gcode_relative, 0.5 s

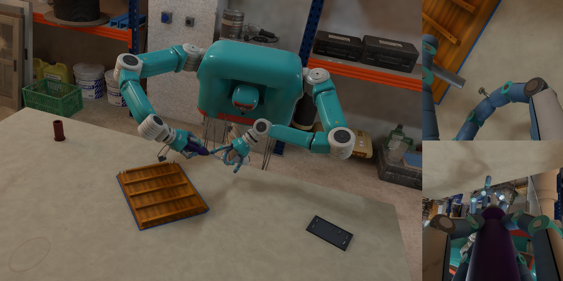R 412 -135 189, -53 63 -56, -82 -23 52, 29, tips 0 -20 122, 21 0 122, 0 22 122, -21 0 122. L 320 -30 89, 26 -60 -76, -91 -41 0, 0, tips 0 5 110, 75 0 122, 0 -5 110, -75 0 122. Base. Camera 1486 69 915, -84 -12 -53, -21 97 12

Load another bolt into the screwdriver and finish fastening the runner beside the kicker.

T1 G91 G1 X-12.7 Y6.0 Z1.2 A-6.6 B2.3 C-6.3 S14.1
T2 G91 G1 X-0.3 Y0.7 Z0.7
T2 M100 (thumb) 0.0 1.8 1.3
